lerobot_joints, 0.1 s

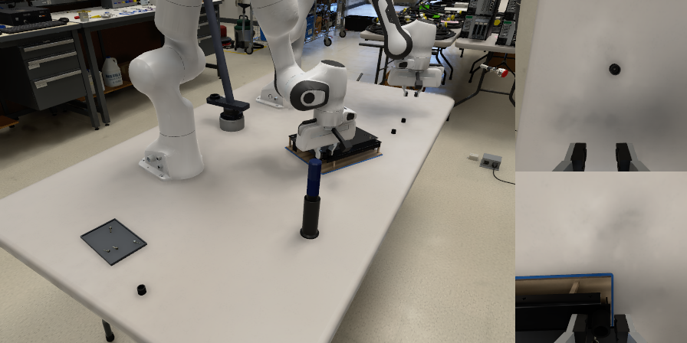R joints 2 20 24 143 -24 20 78, 456 -126 824, 0 0 -100, -50 -87 0, 25. L joints -12 19 -1 132 1 29 -82, 571 483 862, 0 0 -100, -93 -37 0, 29. Camera 842 -1113 1375, -47 72 -51, 84 54 -1
{"right_j1.pos": 2.2, "right_j2.pos": 19.7, "right_j3.pos": 24.3, "right_j4.pos": 143.4, "right_j5.pos": -24.0, "right_j6.pos": 20.1, "right_j7.pos": 77.9, "right_grip.pos": 32, "left_j1.pos": -12.5, "left_j2.pos": 18.9, "left_j3.pos": -0.8, "left_j4.pos": 132.2, "left_j5.pos": 1.1, "left_j6.pos": 28.9, "left_j7.pos": -82.3, "left_grip.pos": 36}

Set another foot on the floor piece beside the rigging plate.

{"right_j1.pos": 1.9, "right_j2.pos": 19.4, "right_j3.pos": 24.7, "right_j4.pos": 143.5, "right_j5.pos": -23.6, "right_j6.pos": 20.3, "right_j7.pos": 77.6, "right_grip.pos": 32, "left_j1.pos": -12.5, "left_j2.pos": 18.9, "left_j3.pos": -0.8, "left_j4.pos": 132.2, "left_j5.pos": 1.1, "left_j6.pos": 28.9, "left_j7.pos": -82.3, "left_grip.pos": 36}
